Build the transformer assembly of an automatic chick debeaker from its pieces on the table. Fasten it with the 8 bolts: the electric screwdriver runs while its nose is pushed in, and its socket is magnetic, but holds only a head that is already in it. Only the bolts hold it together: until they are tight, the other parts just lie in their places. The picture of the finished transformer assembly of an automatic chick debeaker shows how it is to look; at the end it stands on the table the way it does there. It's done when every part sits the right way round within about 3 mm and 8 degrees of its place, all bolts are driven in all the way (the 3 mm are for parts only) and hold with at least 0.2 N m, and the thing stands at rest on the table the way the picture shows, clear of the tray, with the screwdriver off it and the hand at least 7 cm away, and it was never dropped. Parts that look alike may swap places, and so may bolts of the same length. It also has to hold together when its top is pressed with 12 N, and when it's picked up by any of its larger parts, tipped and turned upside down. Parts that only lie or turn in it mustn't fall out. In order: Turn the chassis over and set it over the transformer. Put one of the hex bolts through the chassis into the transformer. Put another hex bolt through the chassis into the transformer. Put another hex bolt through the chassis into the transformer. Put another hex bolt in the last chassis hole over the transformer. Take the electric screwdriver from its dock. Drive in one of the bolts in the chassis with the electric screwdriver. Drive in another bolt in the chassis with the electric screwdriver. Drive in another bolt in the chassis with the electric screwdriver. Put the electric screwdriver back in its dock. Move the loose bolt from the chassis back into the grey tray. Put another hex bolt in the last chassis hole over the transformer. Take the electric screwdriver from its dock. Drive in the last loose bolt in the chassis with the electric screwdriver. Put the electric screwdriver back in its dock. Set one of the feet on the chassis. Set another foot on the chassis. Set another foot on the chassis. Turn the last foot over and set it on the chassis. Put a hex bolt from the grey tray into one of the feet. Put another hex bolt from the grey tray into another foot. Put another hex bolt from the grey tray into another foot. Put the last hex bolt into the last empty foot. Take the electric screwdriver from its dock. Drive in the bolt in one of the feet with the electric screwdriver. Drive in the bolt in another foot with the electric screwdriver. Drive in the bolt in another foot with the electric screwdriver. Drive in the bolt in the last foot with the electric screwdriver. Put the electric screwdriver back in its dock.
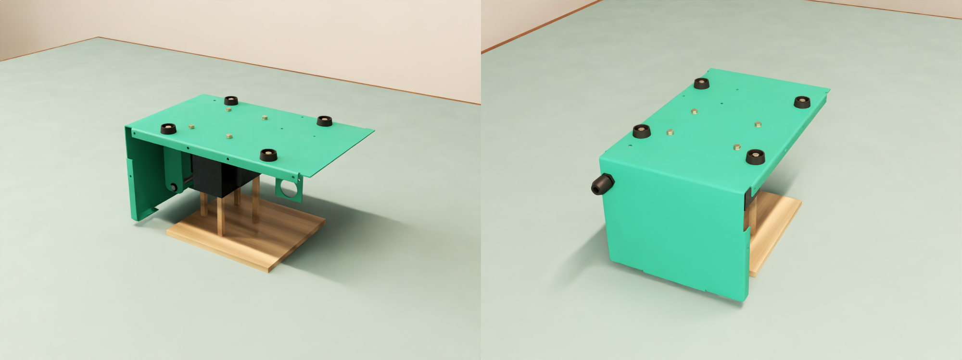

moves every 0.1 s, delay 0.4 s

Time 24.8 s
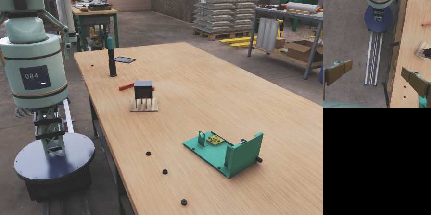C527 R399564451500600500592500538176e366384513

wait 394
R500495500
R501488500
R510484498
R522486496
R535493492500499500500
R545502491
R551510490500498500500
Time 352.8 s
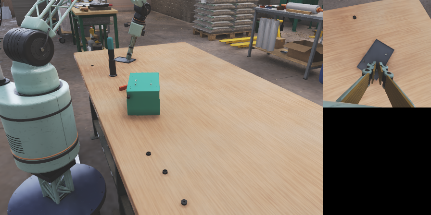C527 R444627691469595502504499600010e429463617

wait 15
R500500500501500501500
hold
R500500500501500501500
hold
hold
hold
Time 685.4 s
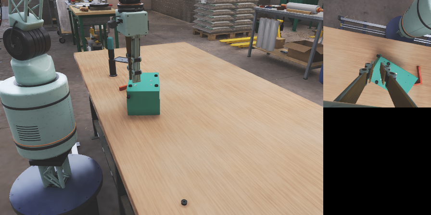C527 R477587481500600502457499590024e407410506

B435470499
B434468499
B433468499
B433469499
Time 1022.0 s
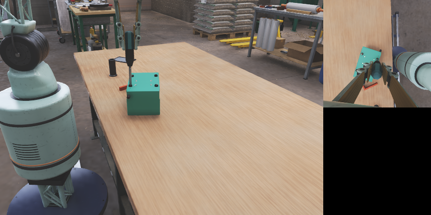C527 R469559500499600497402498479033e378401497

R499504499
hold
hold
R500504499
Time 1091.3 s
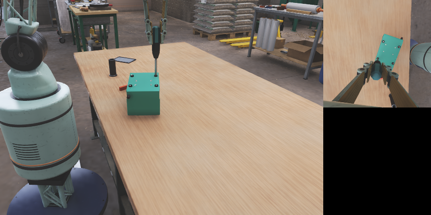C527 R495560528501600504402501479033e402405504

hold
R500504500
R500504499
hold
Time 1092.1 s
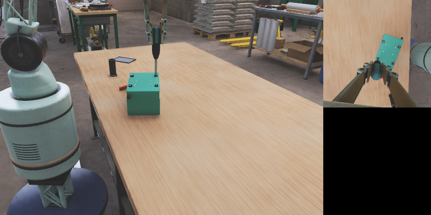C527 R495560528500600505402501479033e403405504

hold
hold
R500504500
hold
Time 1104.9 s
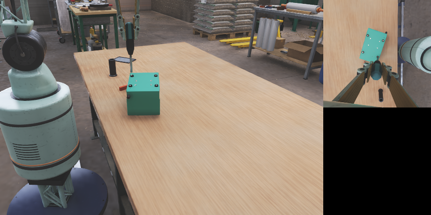C527 R467556528501600504402502479033e375401498

hold
hold
hold
hold
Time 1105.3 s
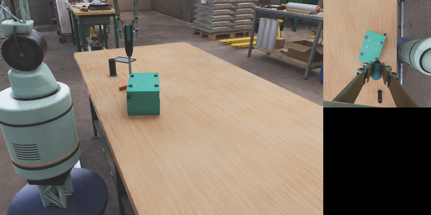C527 R466557524501600504402502479033e373401497

hold
hold
hold
hold
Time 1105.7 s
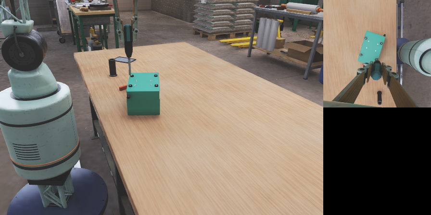C527 R465557524501600504402502479033e374401497

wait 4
R500501500
R500504500
R500505500
R500503500
hold
hold
hold
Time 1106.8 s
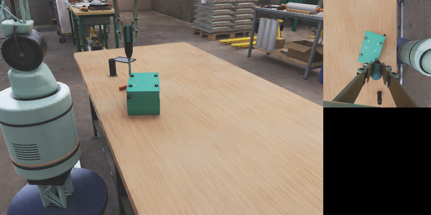C527 R465558524501600504402502479033e374401498

hold
R501498501
R502498501
R502499501
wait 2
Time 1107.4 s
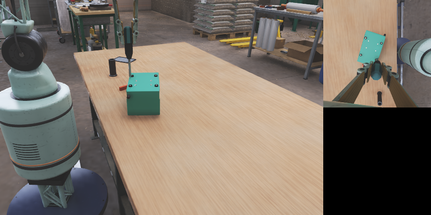C527 R465559524501600504402502479033e375401498

hold
R500498500
R500494500
R500490500
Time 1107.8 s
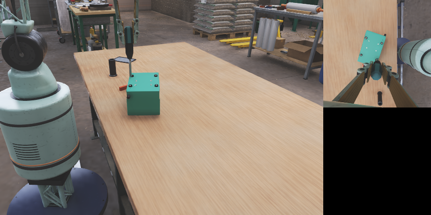C527 R466559524501600504402501479033e376401498

R500489502
R500491505
R501495507
R501498509
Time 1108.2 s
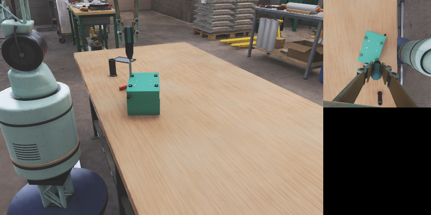C527 R466559524501600504402502479033e375401498

R501500510
R500500509
R501500508
R501499507
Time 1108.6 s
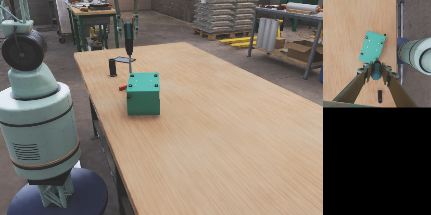C527 R466555526501600503402502479033e374401498

hold
hold
R500499500
hold
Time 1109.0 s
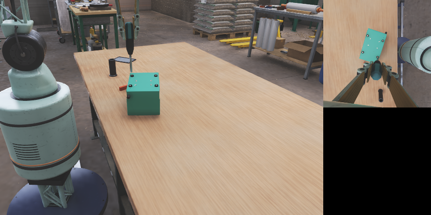C527 R467556530501600503402502479033e375401498

hold
hold
hold
hold
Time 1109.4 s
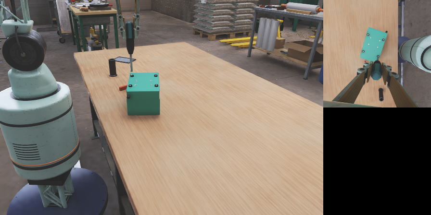C527 R467556531501600504402502479033e375401498

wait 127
R499499499
R497499495502500498500
R495500491504500497500
R492500486506500495500
R492501484506500494500
R491502483506500494500
R491503483505500494500
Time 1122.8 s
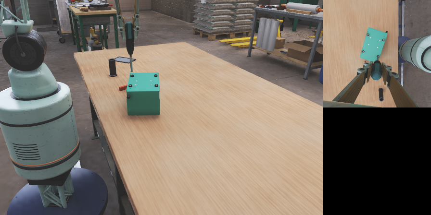C527 R466556530502600505402503479033e374401498

R492503485504500495500
R493503488503500496500
R497502494
hold
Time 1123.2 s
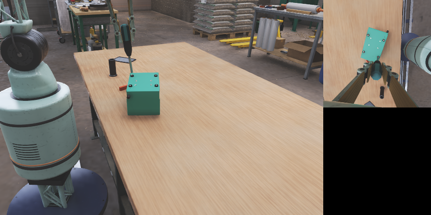C527 R463557523511598517403514479033e363401495

hold
hold
R500499500501500500500
hold
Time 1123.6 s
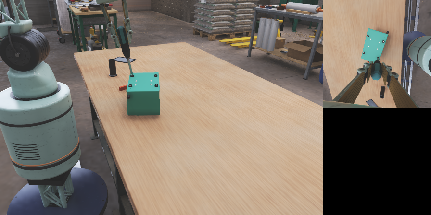C527 R461559519516596521404520480033e356402495

hold
hold
hold
hold
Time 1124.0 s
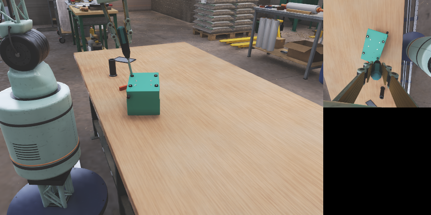C527 R461559519515597521404519480033e357402495

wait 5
R500501500
R500502500
hold
hold
hold
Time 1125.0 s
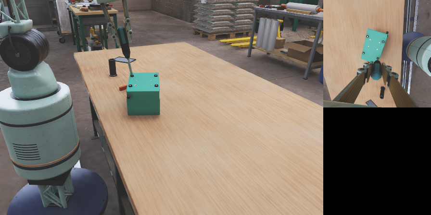C527 R461559519515597521404519480033e357402495

hold
R500500500
R500502500
R500503500
R500504501
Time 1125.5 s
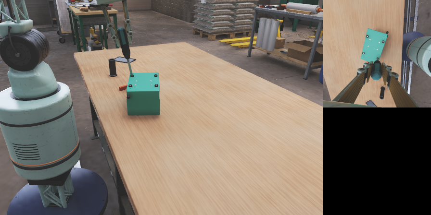C527 R461560519515597521404519480033e358402495

R500504501
hold
R500502500
R500503501
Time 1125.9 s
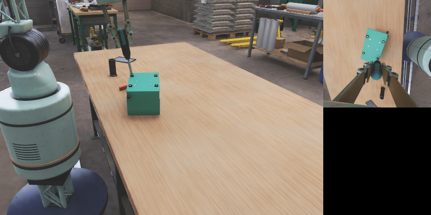C527 R461560519515597521404520480033e358402495

R501503501
R504502504498500502500
R506502507496500504500
R508501509495500505500
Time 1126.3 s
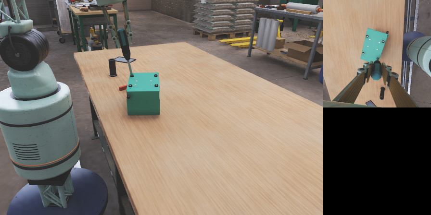C527 R461561519515597521404519480033e359401495

R508502509495500504500
R508502509495500504500
R508502509495500505500
R507503508496500504500
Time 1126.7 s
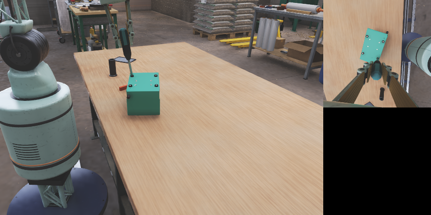C527 R462561521511598517403514479033e363401495

R506503507497500504500
R504503505498500502500
R502503503
R500503501
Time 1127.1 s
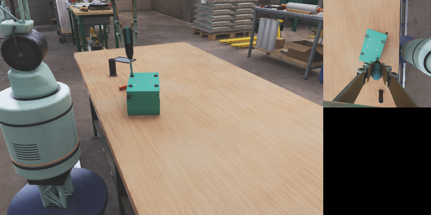C527 R466560525504600508402505478033e372401497

R500504500
R501504501
hold
hold
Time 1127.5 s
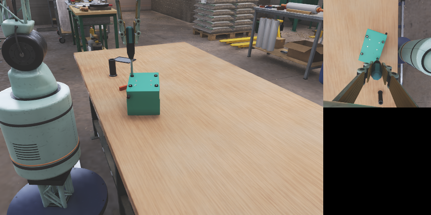C527 R467560526500600504402501478033e378401499

hold
R500504501
hold
hold
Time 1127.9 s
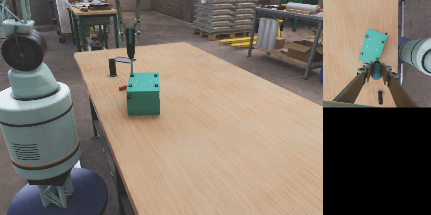C527 R467560526500600504402501478033e378402499

hold
hold
R500504501
hold
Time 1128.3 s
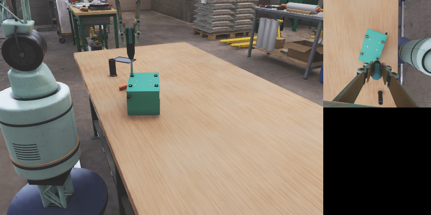C527 R467560526500600504402501478033e379402499

hold
hold
R501504501
hold
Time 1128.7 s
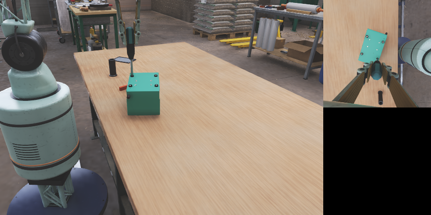C527 R467561526500600504402501478033e379402499

hold
hold
hold
hold
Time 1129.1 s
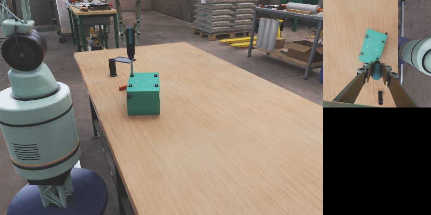C527 R467561526500600504402501478033e379402499

hold
hold
hold
R500504501501501499500
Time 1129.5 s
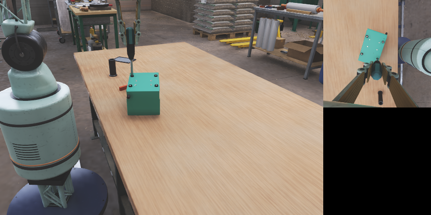C527 R467561526500600504402501478033e379402499

hold
hold
hold
hold
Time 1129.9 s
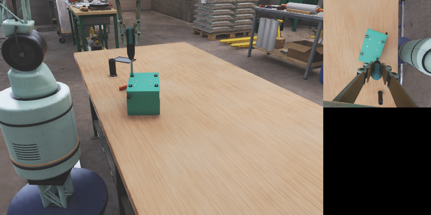C527 R467561526500600504402501478033e379402499

hold
hold
hold
R500505500
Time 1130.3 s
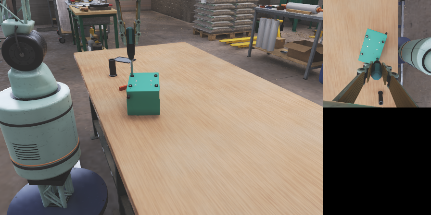C527 R467561526500600504402501479033e379402499

hold
R500504500
R500504501
hold
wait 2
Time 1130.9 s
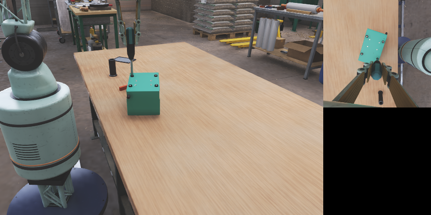C527 R467561526500600505402501479033e379402499

hold
hold
hold
hold
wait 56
